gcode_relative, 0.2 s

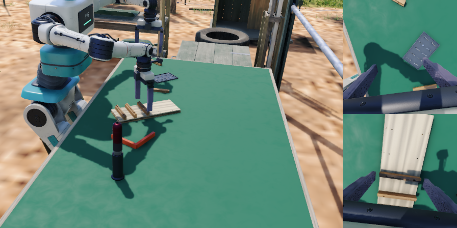R 443 -109 816, 1 0 -100, 57 -82 1, 128. L 380 349 923, 0 0 -100, 100 -2 0, 122. Base. Camera 729 -1654 1598, -9 88 -47, 99 13 6

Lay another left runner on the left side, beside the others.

T1 G91 G1 X-3.1 Y13.6 Z26.4 A1.7 B-2.9 C3.8 S128.0
T2 G91 G1 X0.6 Y28.0 Z-7.5 A0.0 B0.0 C6.3 S110.3
